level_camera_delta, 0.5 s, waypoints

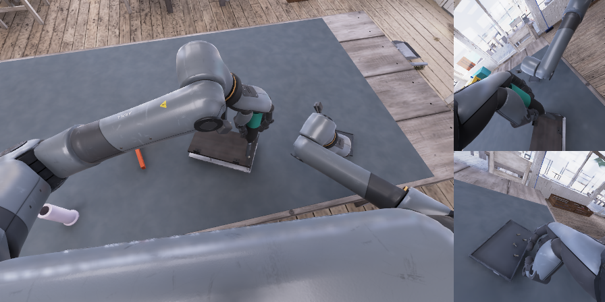R 363 663 351, 6 97 24, 97 0 -24, 3, tips 17 32 108, 25 60 109, 6 44 75, -13 40 67. L 63 436 289, 1 100 -1, -93 1 -37, 25, tips 17 -26 123, 25 -67 125, 6 -68 124, -14 -61 121. Base. Camera 690, 0 89 46, 100 0 0

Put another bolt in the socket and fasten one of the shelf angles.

R504511521500513500501t500499500i500500500m500500500r500500500 L500499500500500500485t505461483i498525490m499514495r500500500 B500500500
